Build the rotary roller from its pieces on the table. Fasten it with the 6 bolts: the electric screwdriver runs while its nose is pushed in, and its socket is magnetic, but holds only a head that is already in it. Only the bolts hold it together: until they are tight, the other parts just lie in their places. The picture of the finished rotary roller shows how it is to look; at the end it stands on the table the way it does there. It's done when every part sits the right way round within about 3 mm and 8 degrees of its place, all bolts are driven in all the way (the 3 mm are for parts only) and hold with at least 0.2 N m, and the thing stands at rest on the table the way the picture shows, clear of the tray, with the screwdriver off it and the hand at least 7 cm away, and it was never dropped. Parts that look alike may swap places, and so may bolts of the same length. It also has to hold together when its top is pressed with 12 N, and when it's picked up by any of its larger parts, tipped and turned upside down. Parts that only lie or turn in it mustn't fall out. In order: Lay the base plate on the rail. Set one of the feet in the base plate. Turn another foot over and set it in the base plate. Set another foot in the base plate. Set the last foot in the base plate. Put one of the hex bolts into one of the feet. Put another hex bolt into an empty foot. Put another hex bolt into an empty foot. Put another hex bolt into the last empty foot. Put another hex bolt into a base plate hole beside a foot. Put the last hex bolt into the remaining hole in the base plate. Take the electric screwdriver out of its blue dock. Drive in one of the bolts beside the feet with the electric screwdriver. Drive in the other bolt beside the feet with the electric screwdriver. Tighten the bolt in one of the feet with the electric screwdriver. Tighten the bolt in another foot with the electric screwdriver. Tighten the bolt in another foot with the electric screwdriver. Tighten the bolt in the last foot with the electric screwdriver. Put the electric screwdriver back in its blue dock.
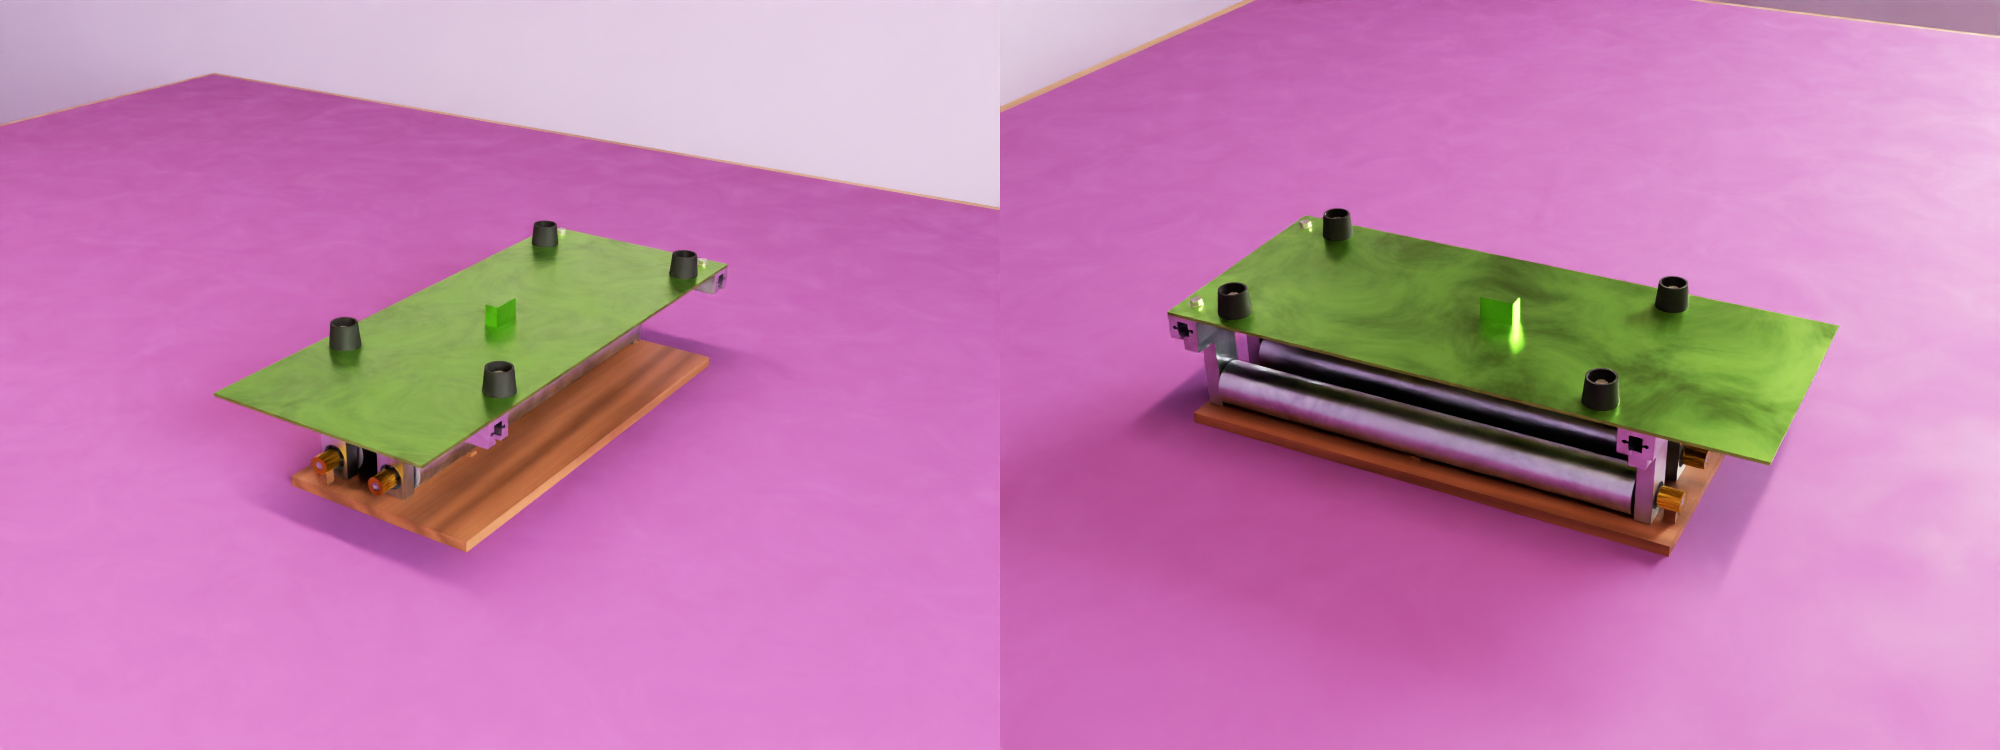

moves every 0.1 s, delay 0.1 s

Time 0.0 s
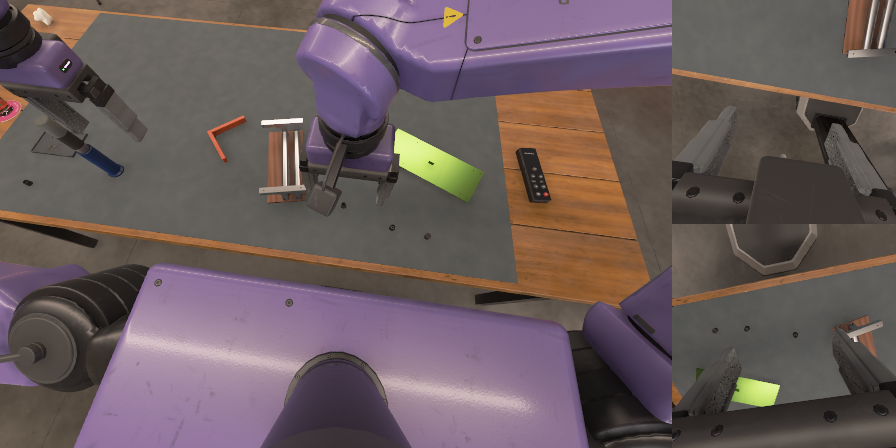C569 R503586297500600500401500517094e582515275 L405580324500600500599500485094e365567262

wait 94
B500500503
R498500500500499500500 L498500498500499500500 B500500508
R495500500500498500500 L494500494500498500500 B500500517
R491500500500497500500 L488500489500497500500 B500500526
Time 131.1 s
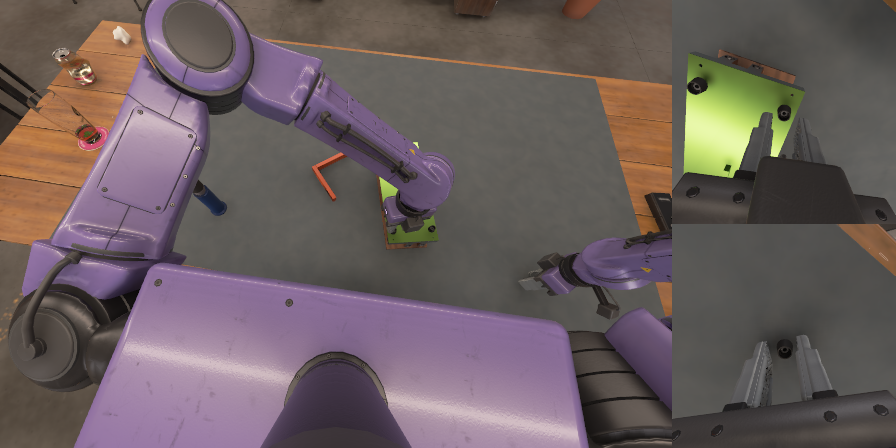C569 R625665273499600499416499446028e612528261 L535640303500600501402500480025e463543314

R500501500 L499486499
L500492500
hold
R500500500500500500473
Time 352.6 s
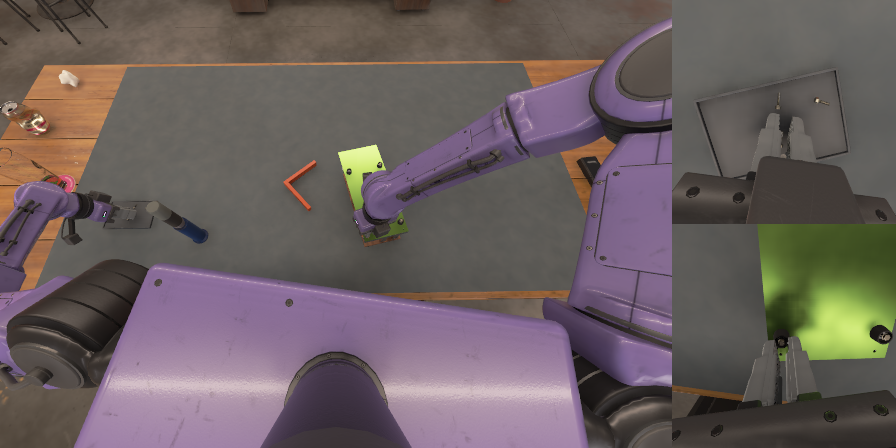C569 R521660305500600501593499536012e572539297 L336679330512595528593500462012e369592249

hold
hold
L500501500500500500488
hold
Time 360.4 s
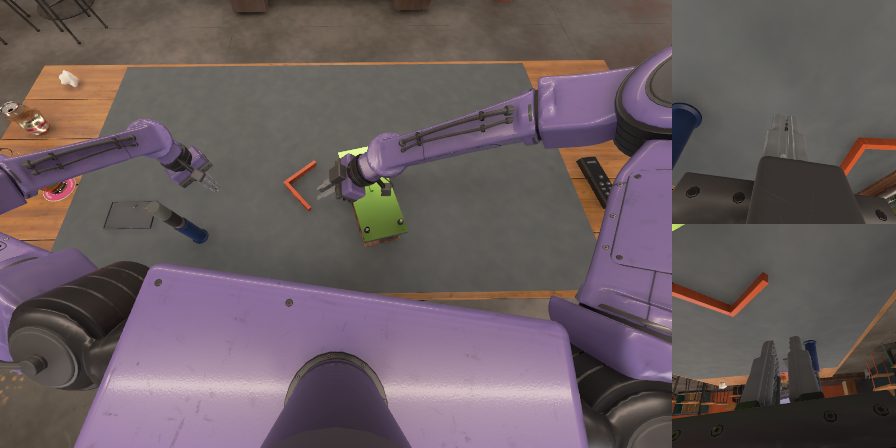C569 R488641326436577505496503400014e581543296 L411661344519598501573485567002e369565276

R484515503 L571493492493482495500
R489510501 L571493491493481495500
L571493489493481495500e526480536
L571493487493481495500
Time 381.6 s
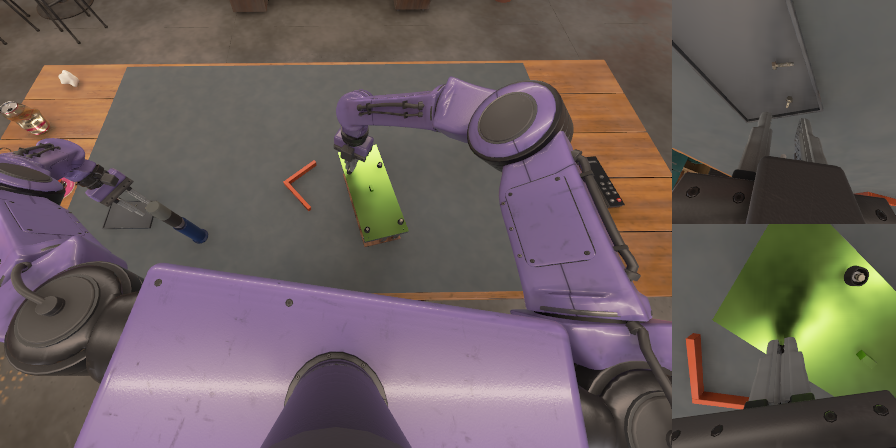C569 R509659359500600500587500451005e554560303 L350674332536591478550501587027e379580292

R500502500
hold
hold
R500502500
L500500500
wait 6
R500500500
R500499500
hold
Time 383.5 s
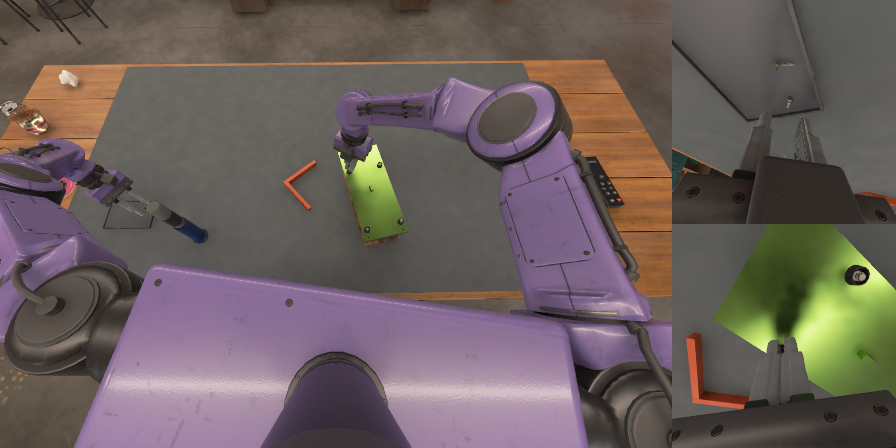C569 R509660359500600500587500451005e554560304 L350674332536591478550501587027e379580292

R500502500
hold
hold
hold
hold
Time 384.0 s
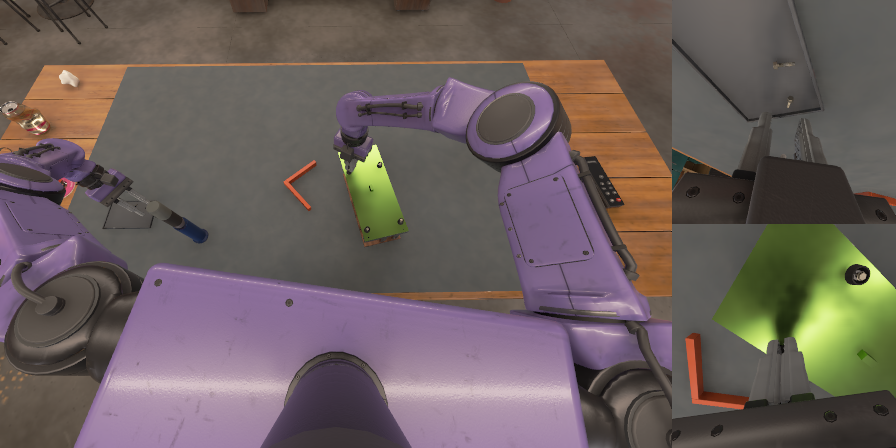C569 R509660359500600499587500451005e554560304 L350674332536591478550501587027e379580292

hold
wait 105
L500500500500500500483
L500502500
R500501500 L500504501
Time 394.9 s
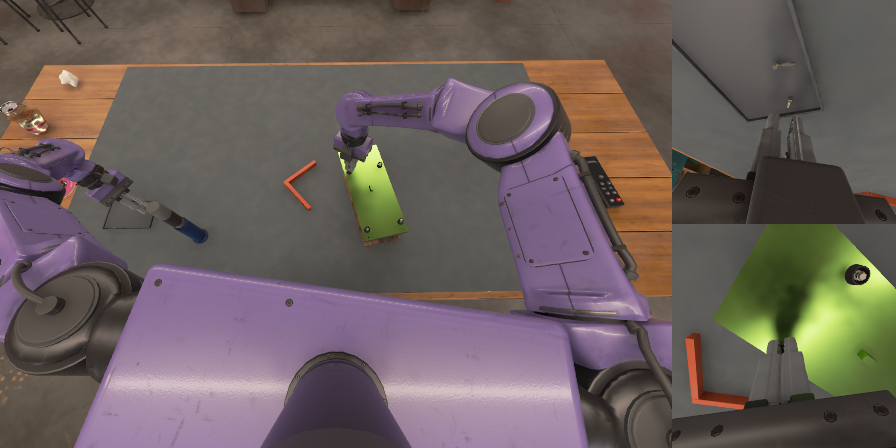C569 R509660359500600499587500451005e554560304 L350674332536591478550501587009e379580292

L500507501
R500501500500500500514 L500510501
R500501500500500500507 L500510500
L500509500
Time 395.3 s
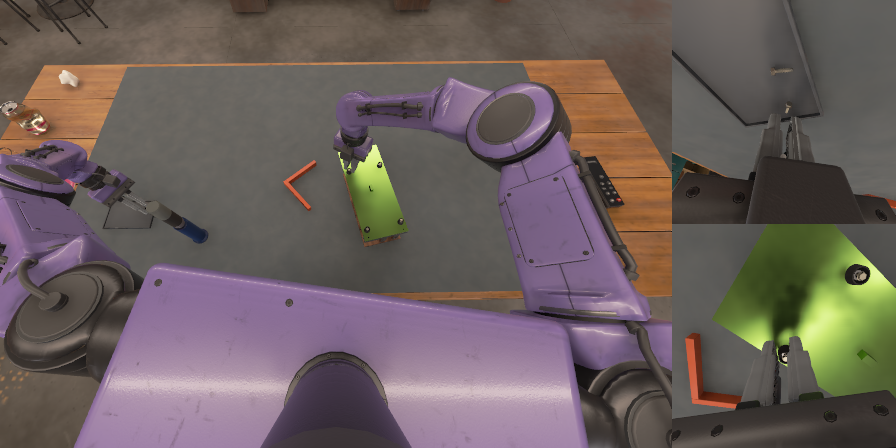C569 R509660359500600499587500451018e554560304 L350676332536591478550501586009e380583293

hold
L499503501
hold
hold
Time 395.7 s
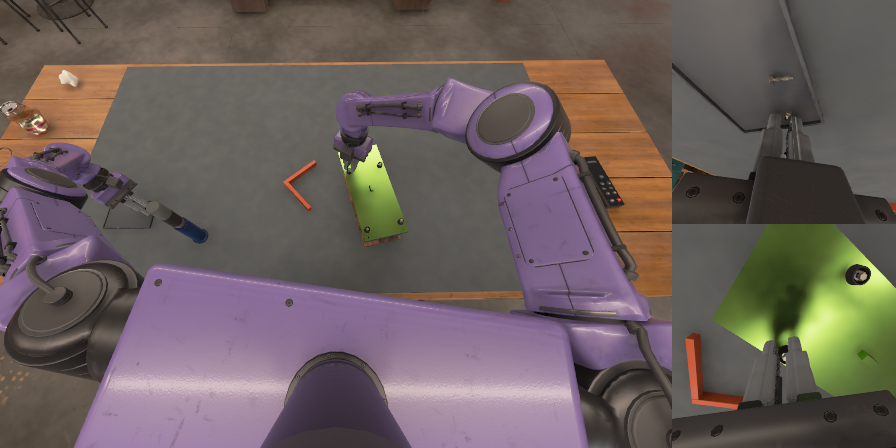C569 R509660359500600499587500451012e554560304 L350678333536591478550501587009e381586294

hold
L500500500500500500491
hold
hold
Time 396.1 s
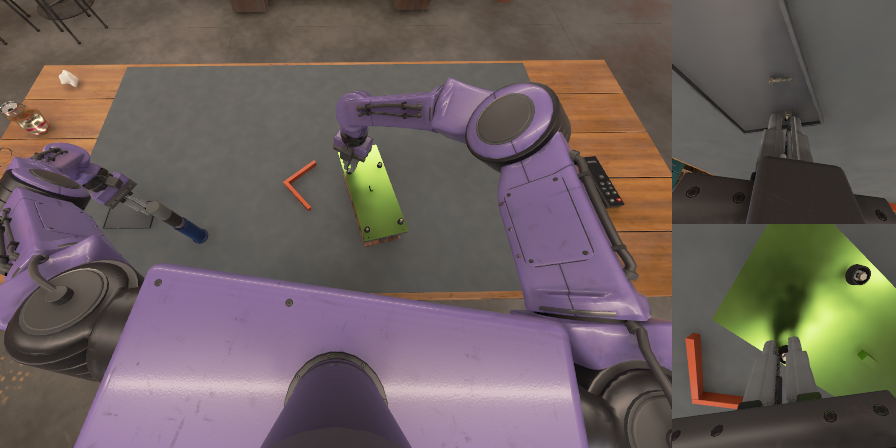C569 R509660359500600500587500451012e554560304 L350678333536591478550501587002e382587294

hold
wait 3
R500498500
R500493500
R500484500
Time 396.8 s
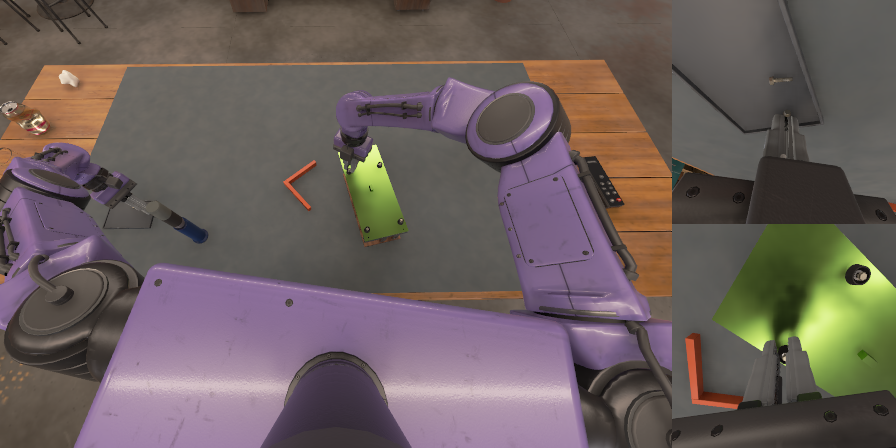C569 R509660359500600499587500451012e554560304 L350678333536591478550501587002e382587294

R501473500
R501468500
R501469501
R500477500
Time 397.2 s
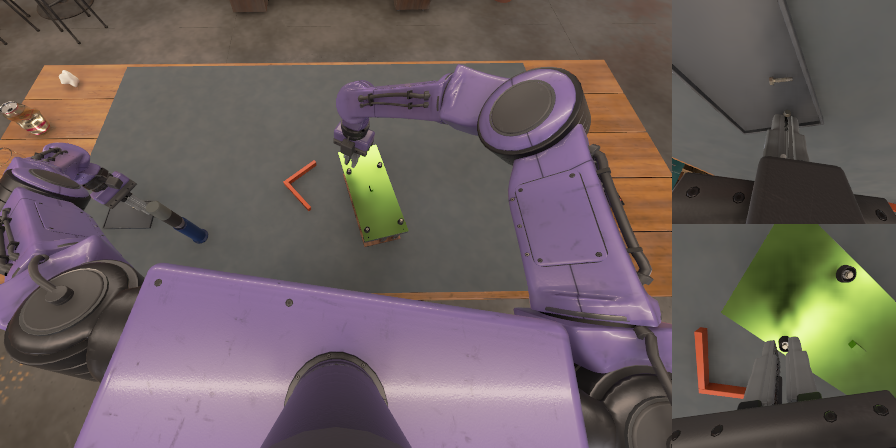C569 R509652359500600500587500451012e555556303 L350678333536591478550501587002e382587294

hold
hold
hold
hold
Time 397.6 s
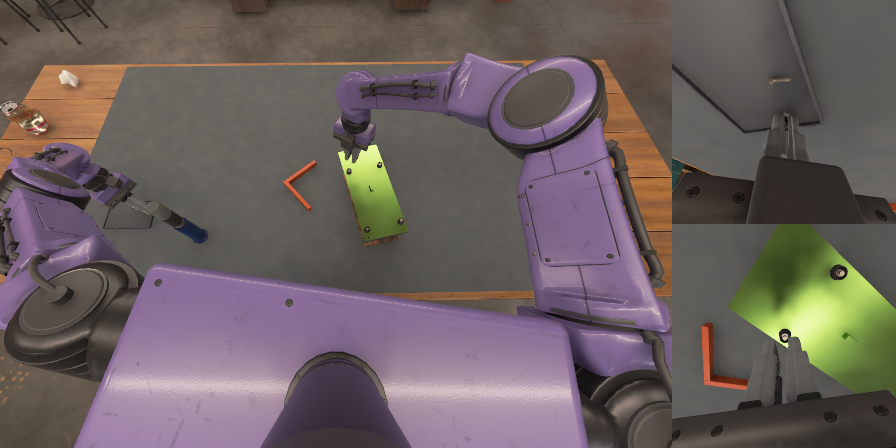C569 R509648359500600500587500451012e556552302 L350678333536591478550501587002e382587294

hold
hold
R500500500
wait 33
R500498500 L500498500
R500494500501498500500 L500494500
R500487498504494501506 L502486500501503500500
R502478496507488502500 L505477500502509499500
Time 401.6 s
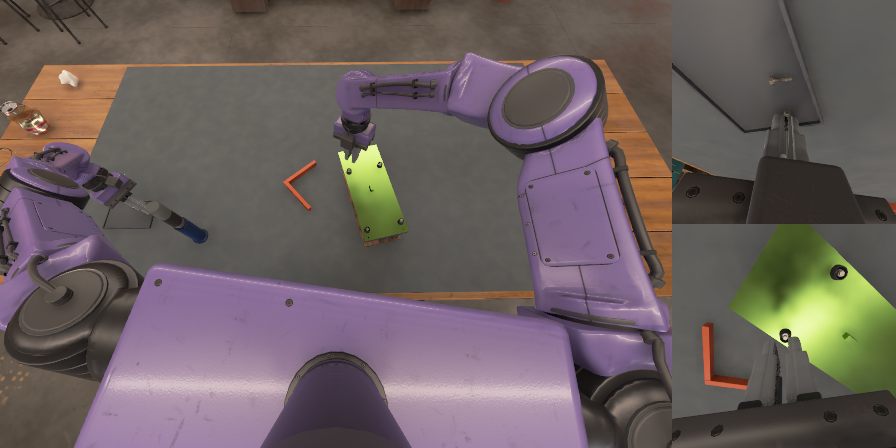C569 R509648359500600500587500451012e556552302 L350678333536591478550501587002e382586294

R505471491511480503500 L511470500505517497500e481462483
R509466484515472504497e537457484 L519465500508527495500
R513465476519466505500 L529464500511535493500
R515466467520463505500 L540465500512541492500
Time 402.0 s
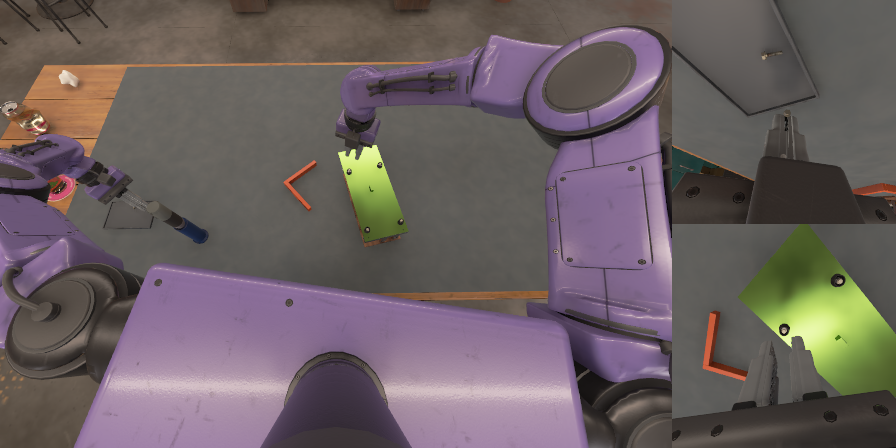C569 R510641357497600509594506467015e562543299 L352671332535591477561496579002e376576289

R517468460521462506500 L550467500513542492500
R519471453521462506500e556463461 L559469501512542492500
R519476450521462506500 L564472502512539492500
R516481449520461505500 L566475504511537493500
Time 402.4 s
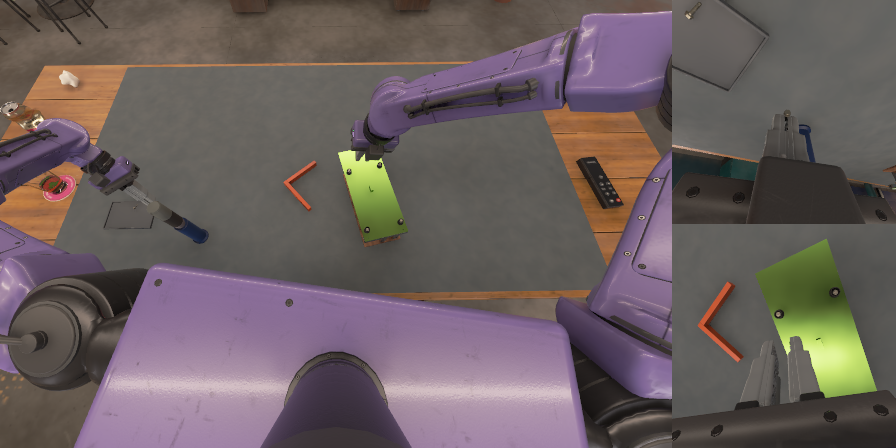C569 R516631346485595528599514508015e578529290 L365661332532591474588482545002e370569277

R512487452520461505500e553493463 L568479504510535493500
R507492457520461505500 L569482504510533493500
R501499466520462505500 L571484503509531494500
R496506475520464505500 L572484503509530494500
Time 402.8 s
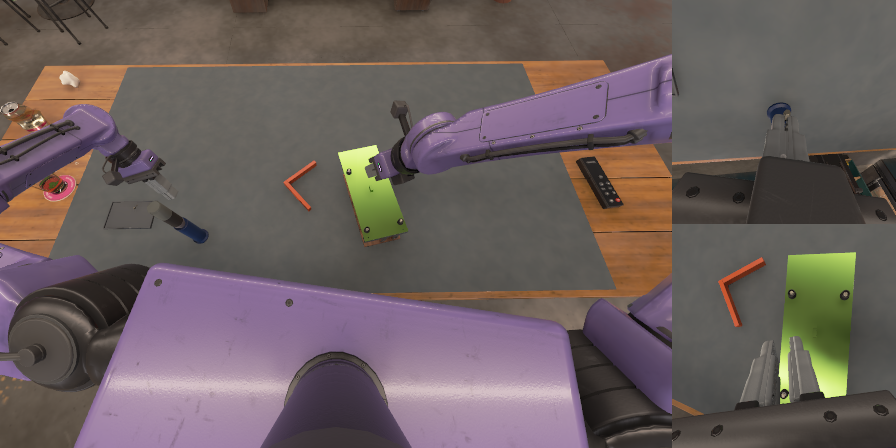C569 R520625331466586538586512549015e594524278 L386654333528592473596472506002e368569272

R491514486517468505500 L572485503509529494500
R487519496513475504500 L572486504508528494500
R486520503509483503500 L571488504508528494500
R487517505 L571490504508527494500
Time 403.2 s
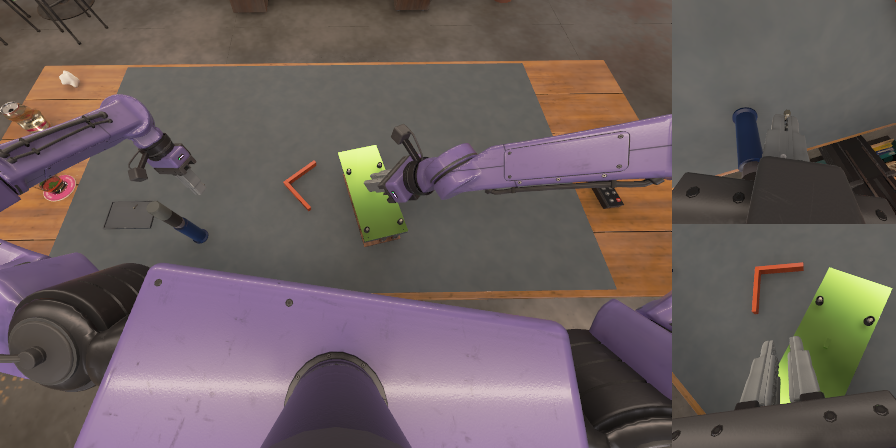C569 R518628325448576539563503578015e605534276 L408649334525593474591468473002e368567275

R491512505 L571491502508527494500e516486533
L572491501508527494500
L572490500508527494500
L573489500508528494500
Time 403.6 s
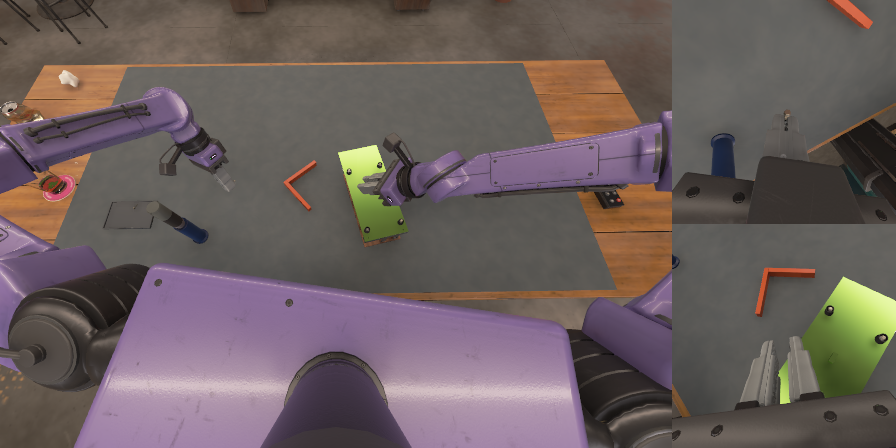C569 R515633326444574538556501583015e606541279 L429645334523594474577467445002e373562285

R500500500 L573490500509528494500e530487540
L574491501509528494500
L573493502509529493500
L573494502509530493500e541495539
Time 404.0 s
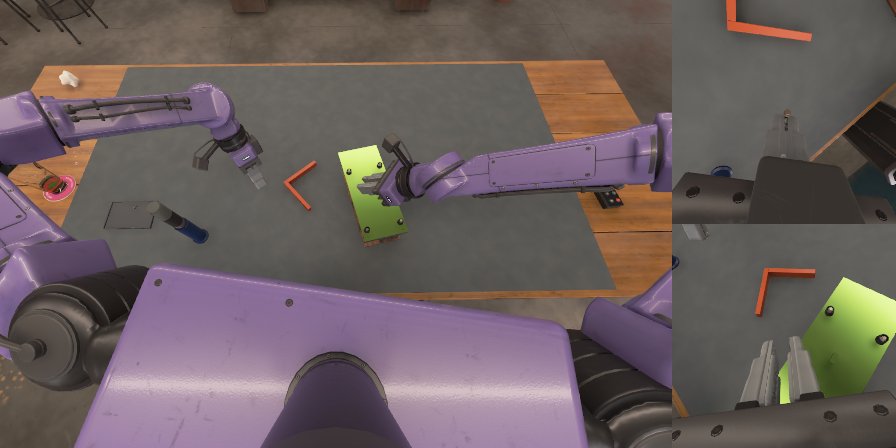C569 R515634327444574538557501582015e607542279 L451643334520595476555469423002e382558297

L573495502509531493500
L573495502510533493500
L573495501511535493500e548502532
L572495500512537492500
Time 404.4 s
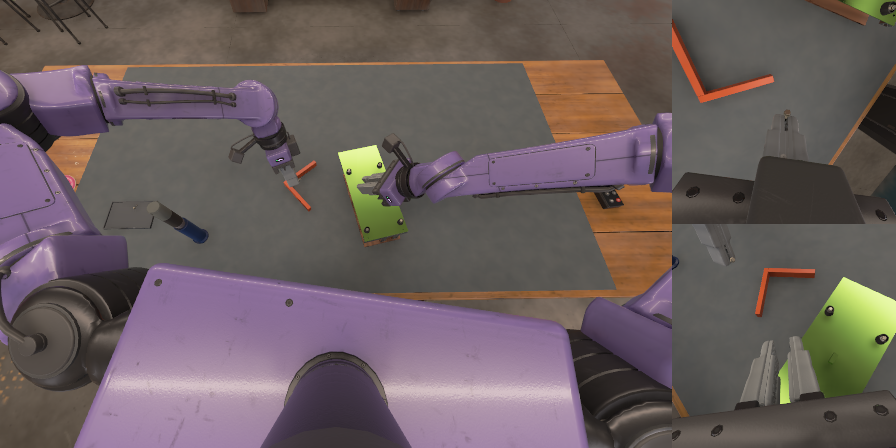C569 R515633327444574538557501582015e607542279 L473641335519596479525474407002e396555309

L569495499512539492500
L565495499513542491500
L557495498513541491500e537510517
L546494496512538492500
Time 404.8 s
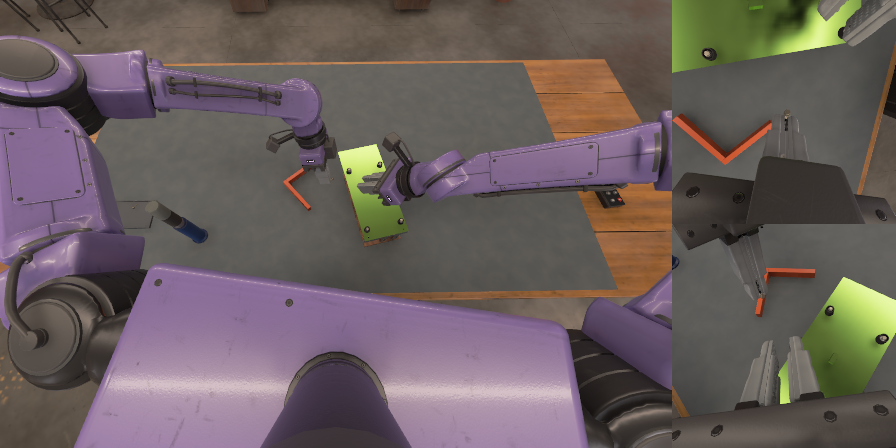C569 R515632327444574538557501582015e606541279 L494638334519597483483486402002e410555317

L534493494509530493500
L523492494506520495500
L514494495503512497500
L508495497
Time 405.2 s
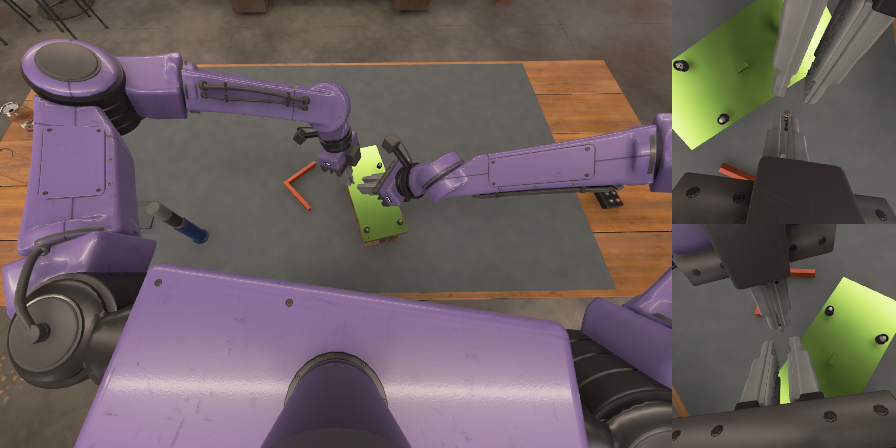C569 R515634327444574538557501582015e607542279 L506638333521597486449498414002e418559320

L504498499501502500500
hold
hold
hold
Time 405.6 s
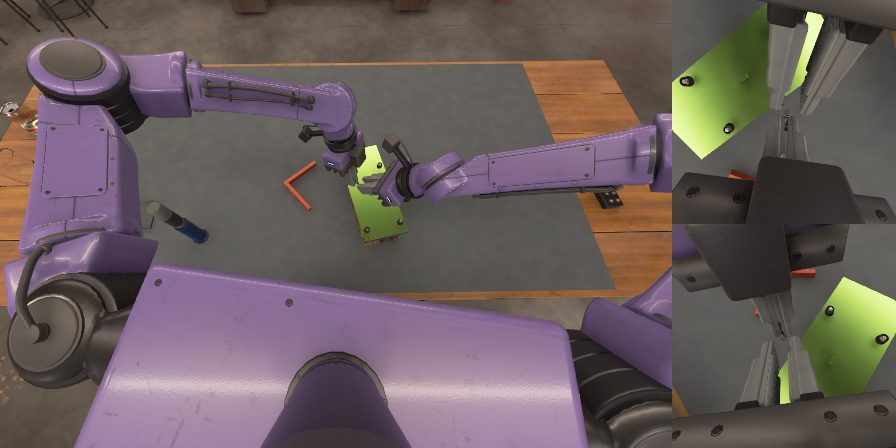C569 R515633327444574538557501582015e607542279 L508636332521597487445500416002e420558320

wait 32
R500502500
R499504501
R498506502
R498506502
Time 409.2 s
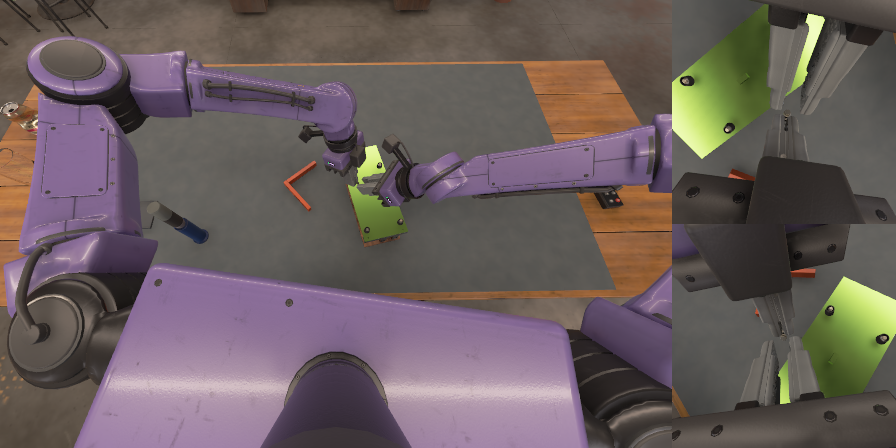C569 R515634327444574538557501582015e607542280 L508637332521597487445500416002e420558320

R498506502
R498504502
R498503502
hold
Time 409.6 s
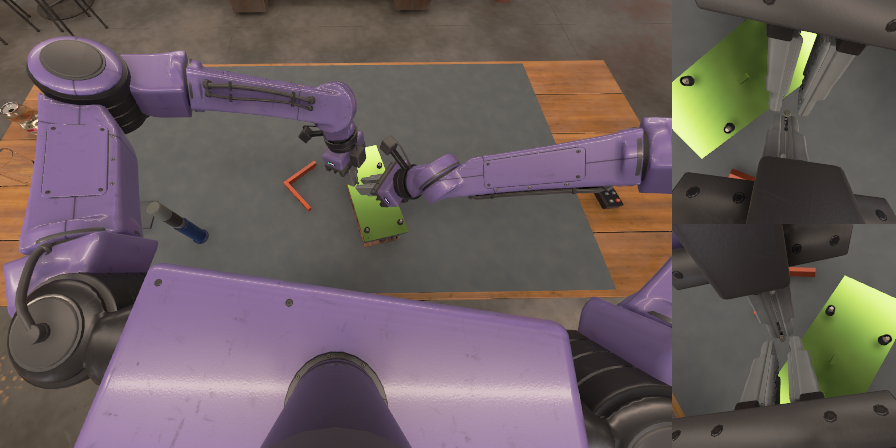C569 R514636327444574538557501582015e607544281 L508637332521597487445500416002e420558320

hold
R499500500
R499500500500500500486
hold
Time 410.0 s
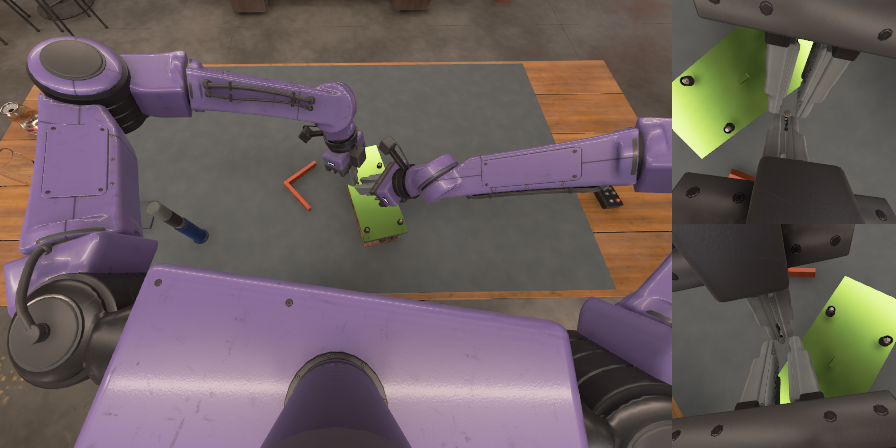C569 R514636328444574538557501582015e606545281 L508637332521597487445500416002e420558320

R500500500
hold
hold
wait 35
L500500499500500500514
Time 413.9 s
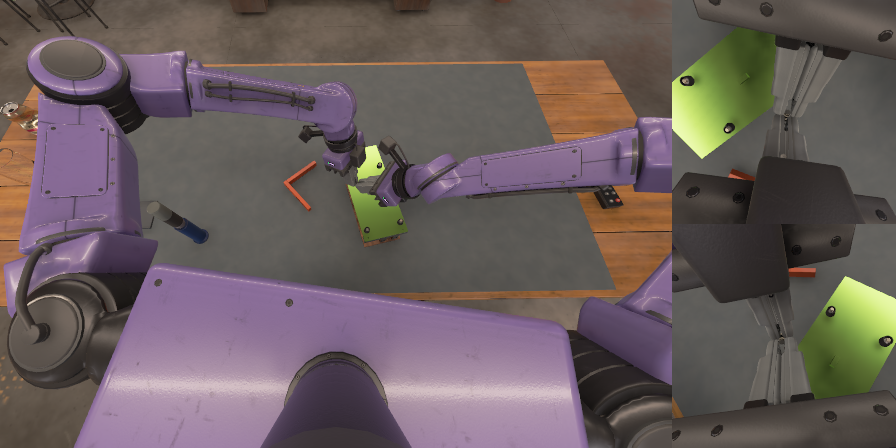C569 R514636328444574538557501582005e606545281 L508637332521597487445500416002e420558320

L500500499500500500510
hold
hold
L498499501
R500499499 L494499503500498500500
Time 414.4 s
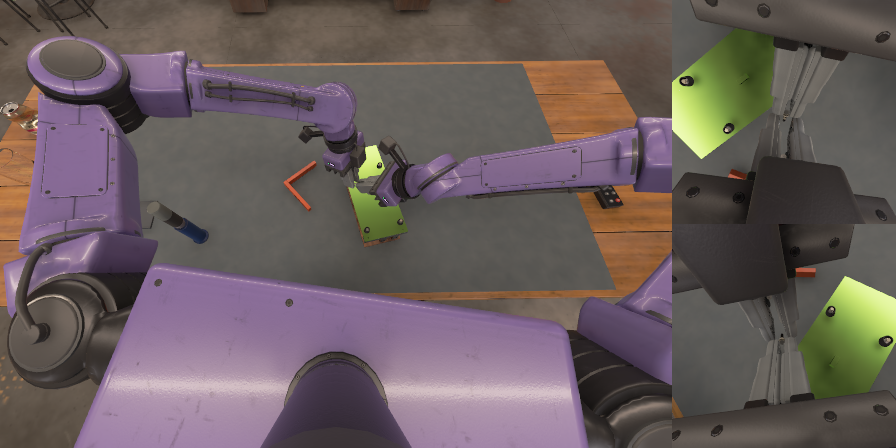C569 R514636328444574538557501582005e606545281 L508637332521597487445500416012e420558320

R502497498 L486498507500494499500
R507492495499501498500 L473496510500488498500e471499490
R515488490496504496500 L459494512501481497500
R525487483491509492500e487453482 L444494512501476497500
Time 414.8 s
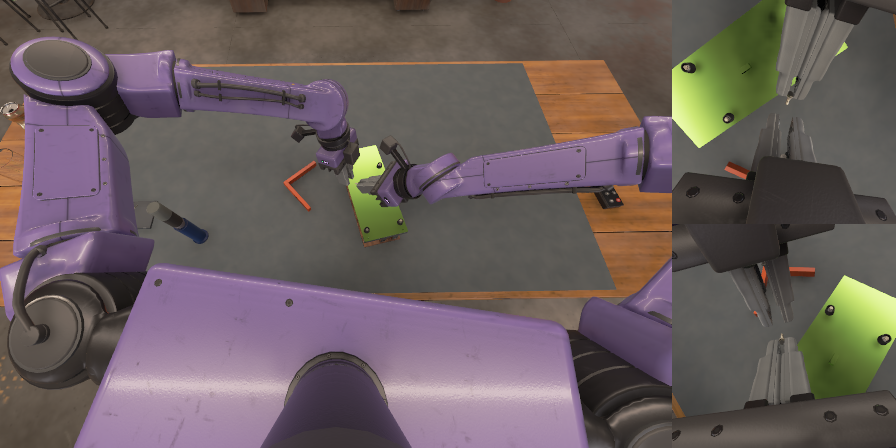C569 R515635327445574538557501582005e606544281 L503636334523597488451501413012e416557319

R535491476485514488500 L434495510501473497515e436499466
R545501469481519484500 L430498507501474497500
R551512466478522482500 L429499505501476498500
R554525466477524480500 L429501503500478498500
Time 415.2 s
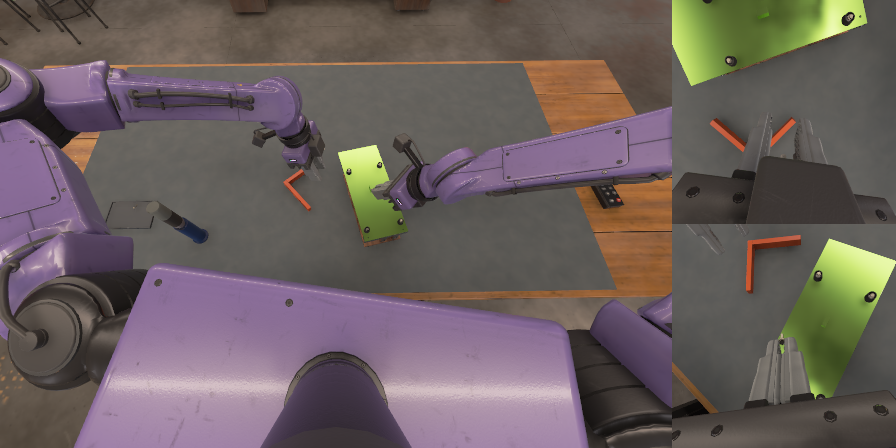C569 R525632320458585533568505573005e601528275 L484634338528596497477503403027e398557311

R552536467477524480500 L428502502500480498500e446513446
R547545470477524480500 L428504502500481498500
R540549473478523481500 L427505502500482499500
R530549479480520483500 L427507501500483499500
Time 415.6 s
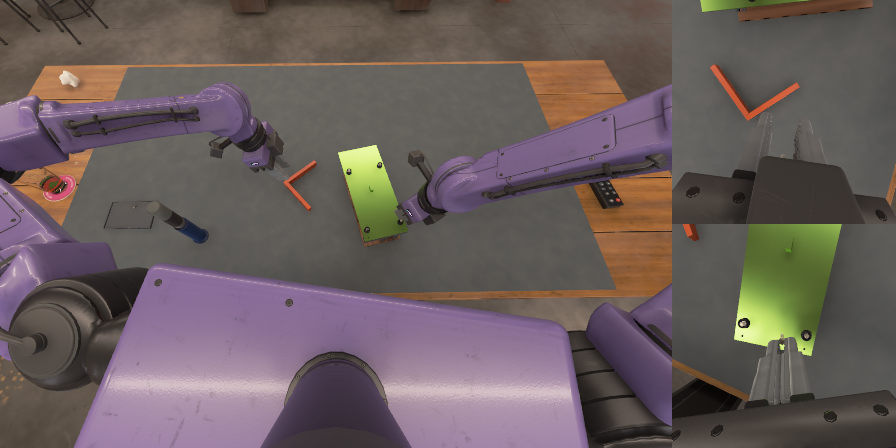C569 R540643310483597518585505552005e588518276 L463635339531595504499504400027e380560295

R520544484484516486500 L427508501500483499500
R512535491489511491500 L427510500500484499500
R506525495493506494500 L427511500500484499500
R503517498497503497500 L426510500500484499500
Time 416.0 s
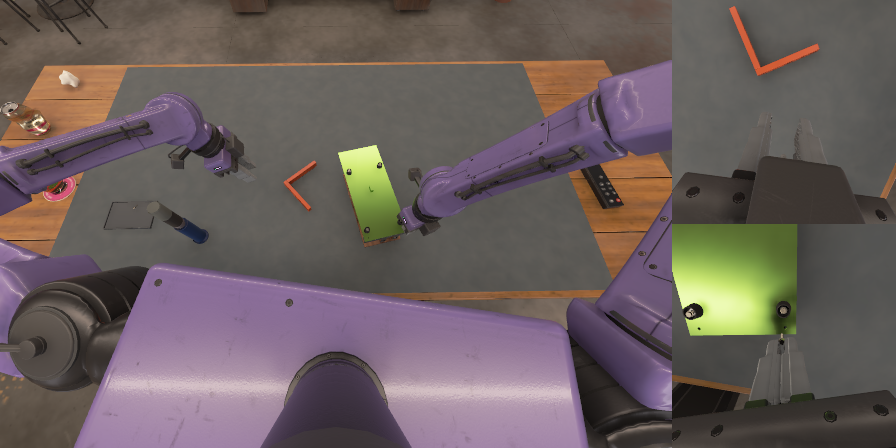C569 R546656305498600502593501537005e580525286 L441637339532594510517504401027e369567276

R502512500 L426510501501484499500
R501508500 L426510501501484499500
L426511501501484499500
R500502500 L426511501500484499500
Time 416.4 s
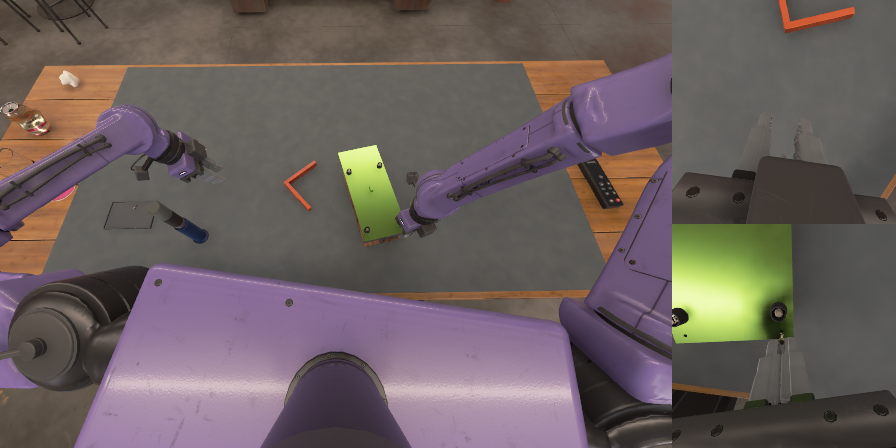C569 R547660305500600500594500535005e578529290 L418640340531594516533505406027e365574259

L426512500500484499500
L427512500500484499500
L427513499500484499500
L427514499500483499500
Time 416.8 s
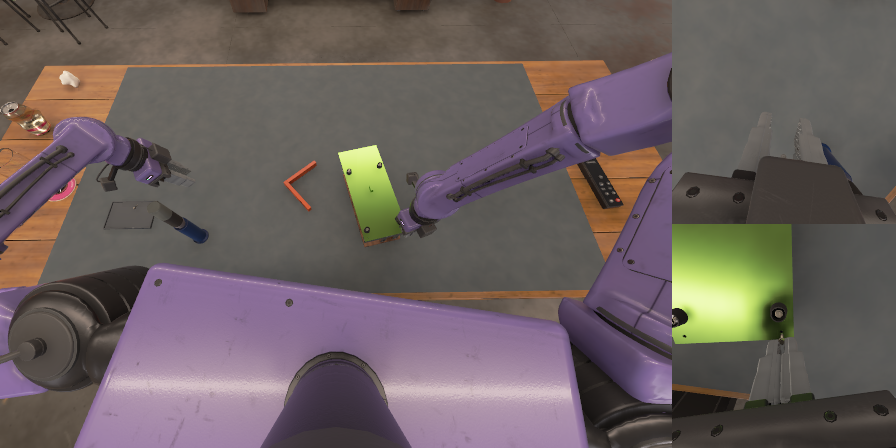C569 R547660305500600501594499535005e577529290 L396644340530593521549504413027e365578249

L427516500501483499500
L428518500501482499500
L429519500501481499500
L431522500501480498500
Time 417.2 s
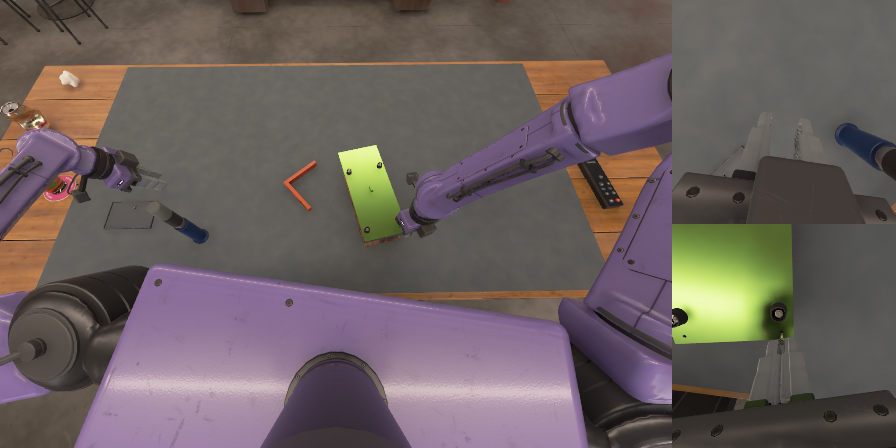C569 R547660305500600501594499535005e577529290 L374649341527592527564503423027e366579245

L432525500501478498500
L432530499501476498500
L435535499501474498500
L442540500501472498500
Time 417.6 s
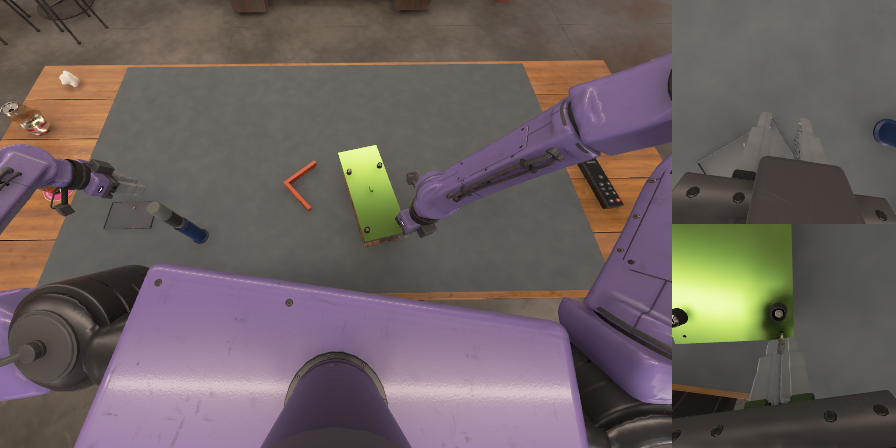C569 R547660305500600501594499535005e577529290 L353656341523591533580502440027e365580247

L453543501501472498500
L467542501501477499500
L478536501501484500500
L488526500501491501500
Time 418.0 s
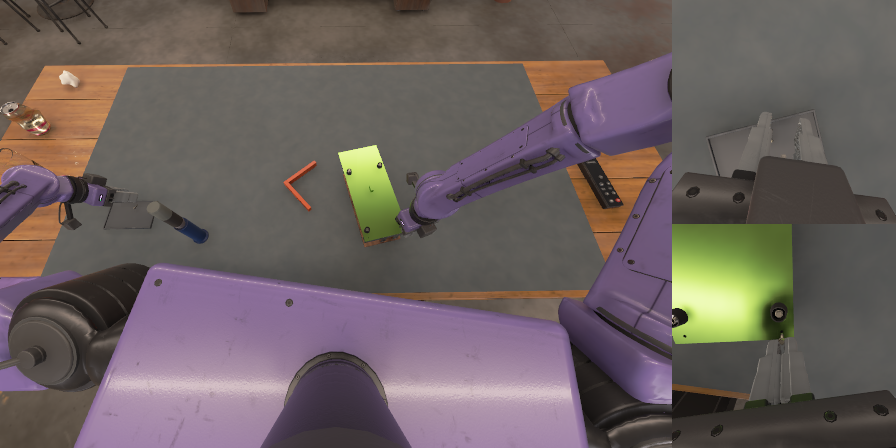C569 R547660305500600501594499535005e577529290 L340670341516591539593499463027e365579255

L493516500
hold
L498504500
L499501500500499500500
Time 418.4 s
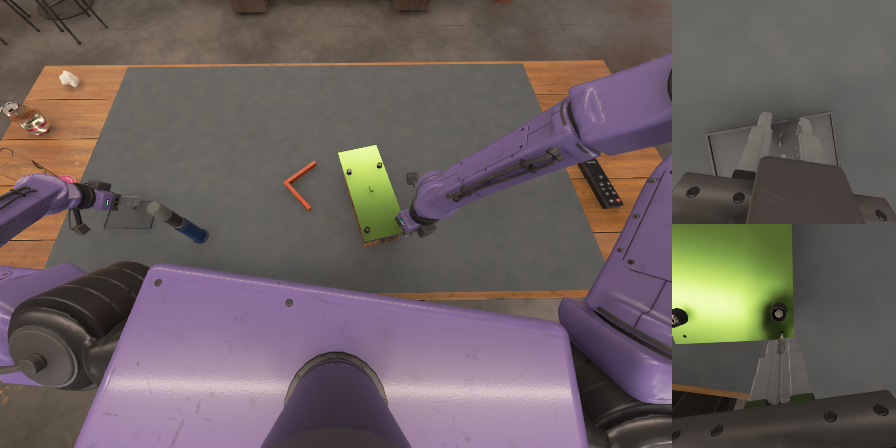C569 R547660305500600501594499535005e577529290 L337675341514590540595500468027e366578260

L500501500
hold
hold
hold
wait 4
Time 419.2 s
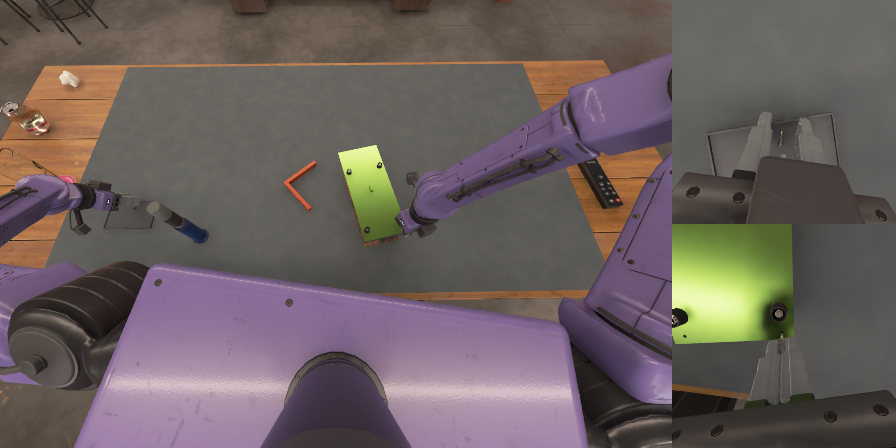C569 R547660305500600501594499535005e577529290 L337675341513590540595500469027e366577261

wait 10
R500500501
R500499501
R499499502
R499499502
R499500502
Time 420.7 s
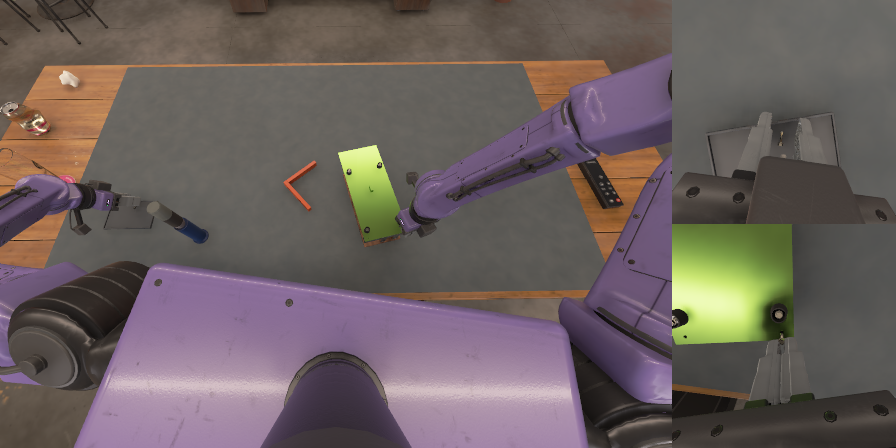C569 R547660305500600500594500535005e578529290 L337675341513591540595500469027e366577261

R500501501
R500502500
hold
hold
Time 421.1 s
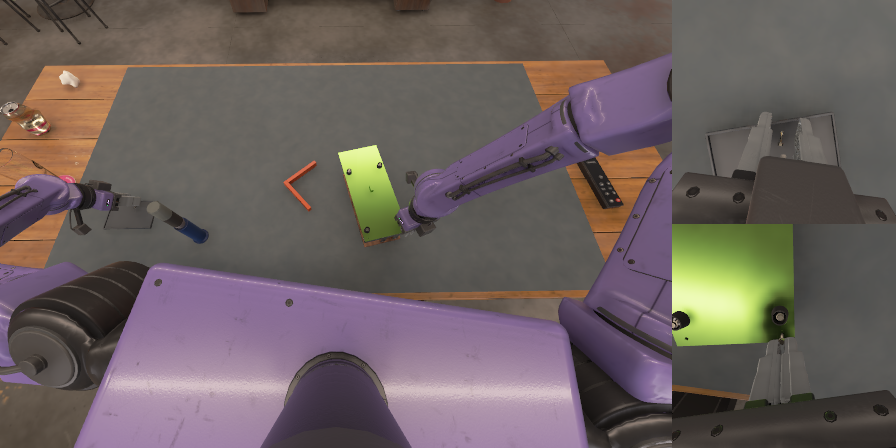C569 R547660306500600501594500535005e578529290 L337675341513590540595500469027e366577261

hold
hold
hold
hold
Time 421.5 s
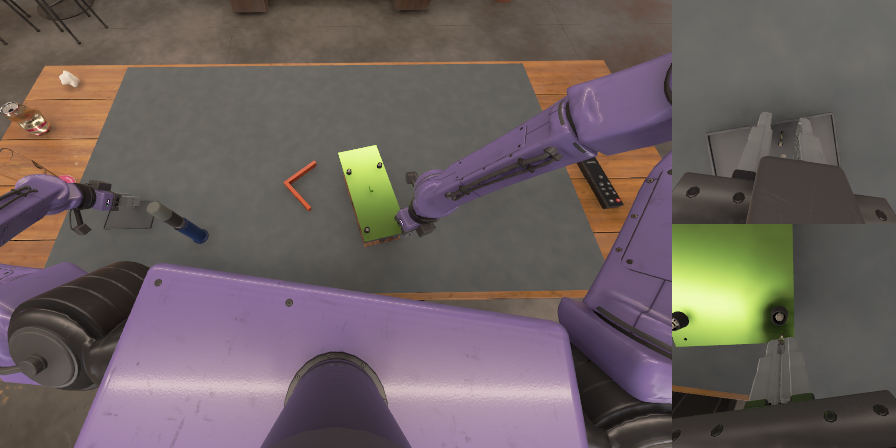C569 R546660306500600501594500535005e577529290 L337675341513590540595500469027e366577261

hold
hold
hold
hold
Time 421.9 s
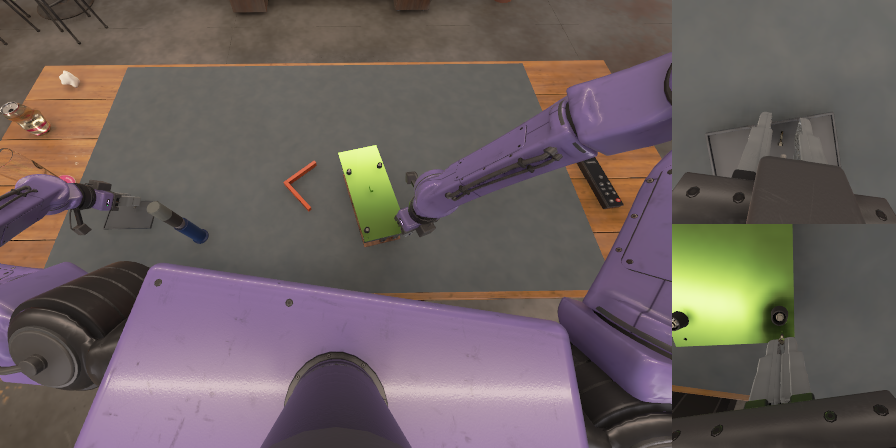C569 R546660306500600501594500535005e577529290 L337675341513590540595500469027e366577261

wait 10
R500501500
R500502500
R500503500
R500504500
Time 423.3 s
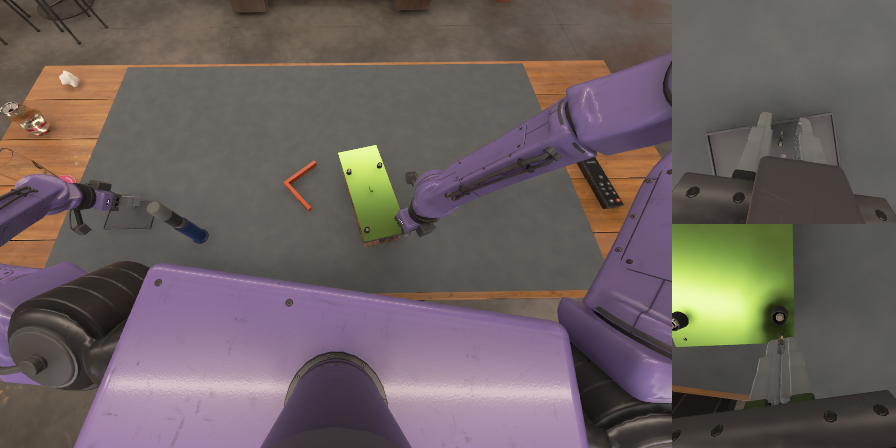C569 R546660306500600501594500535005e577529290 L337675341513590540595500469027e366577261

R500504500
hold
R500503500
hold
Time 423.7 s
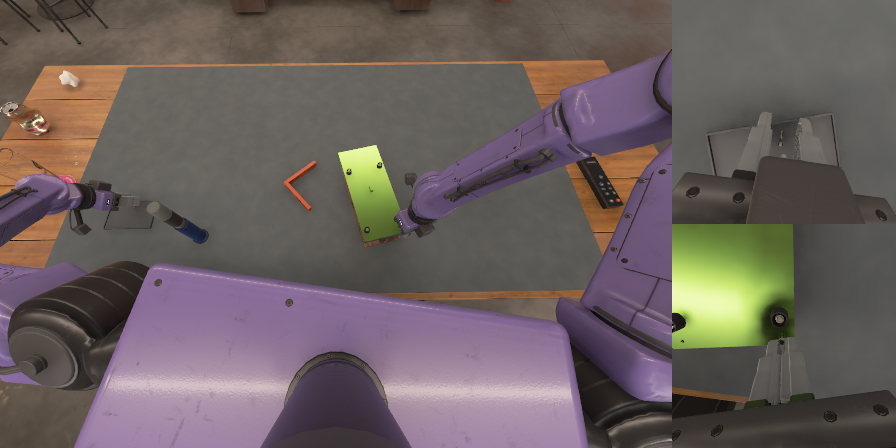C569 R546662306500600500594499535005e576530291 L337675341513591540595500469027e366577261

R500502500
hold
hold
hold
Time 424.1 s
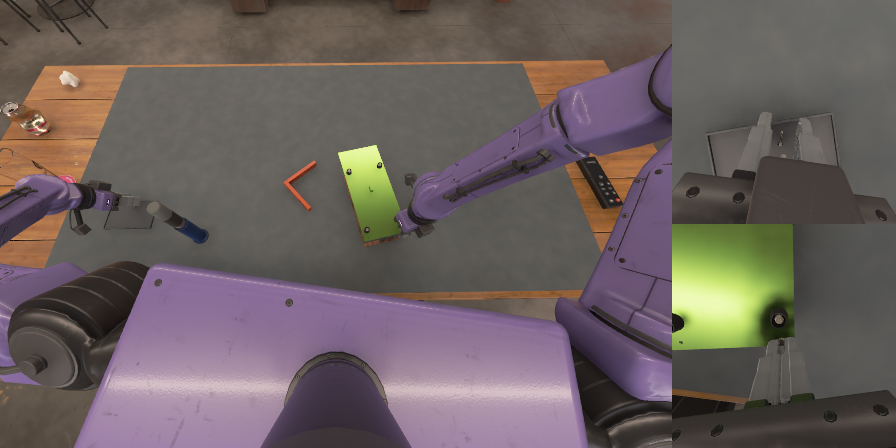C569 R546662306500600501594499535005e576530291 L337675341513590540595500469027e366577261

hold
hold
hold
hold
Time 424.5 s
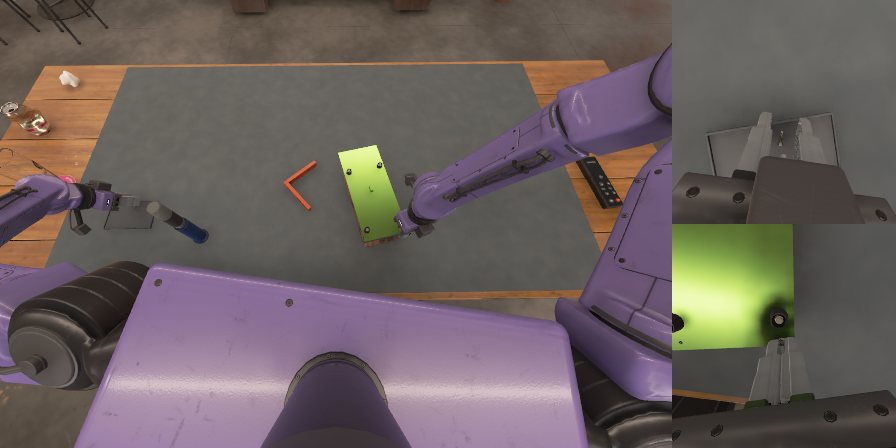C569 R547662306501600501594499535005e576530291 L337675341513590540595500469027e366577261

hold
hold
hold
hold
